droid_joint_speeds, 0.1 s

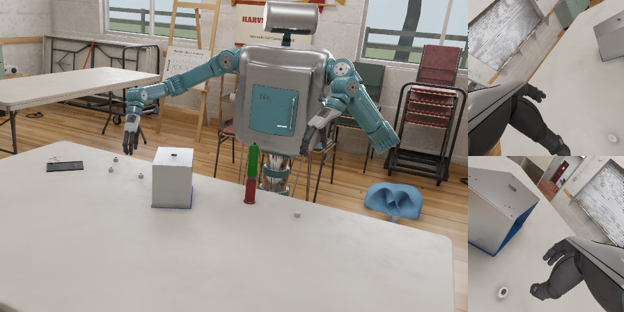R joints -1 61 5 96 74 -55 -21, 439 -469 898, 1 1 -100, 94 33 1, 54, tips 15 15 125, 21 85 126, 4 83 126. L joints 31 43 -8 130 51 -99 19, 434 260 1047, -1 0 -100, -94 35 1, 96, tips 15 12 123, 21 -106 124, 4 -106 125. Torso joints 350. Base. Camera 1735 560 1459, -86 -39 -33, -43 90 7

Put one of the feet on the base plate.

[-0.46, -0.19, 0.11, 0.17, -0.39, 0.27, 0.31, 0.59, 0.000, 0.000, 0.000, 0.000, -0.037, 0.000, 0.000, 0.000, 0.000, 0.00, 0.00, 0.00, -0.01, 0.00, 0.01, -0.01, 0.00, 0.000, 0.000, 0.000, 0.000, 0.000, 0.000, 0.000, 0.000, 0.000, 0.000, 0.000, 0.000, 0.00]
